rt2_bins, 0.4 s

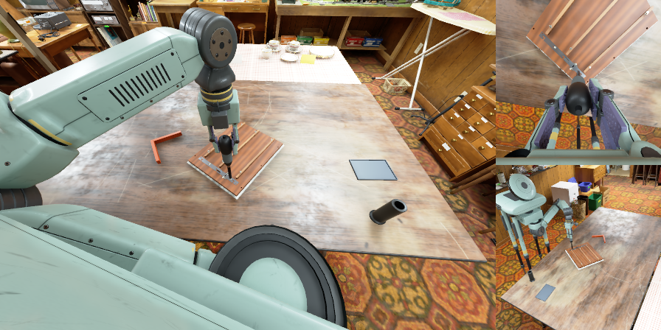R 507 184 956, 0 0 -100, 44 -90 0, 36. Base. Head 19 53. Camera 226 24 1293, 56 19 -80, 32 -95 0

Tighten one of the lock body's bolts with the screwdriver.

0 126 132 138 128 128 128 255 128 128 128 128 128
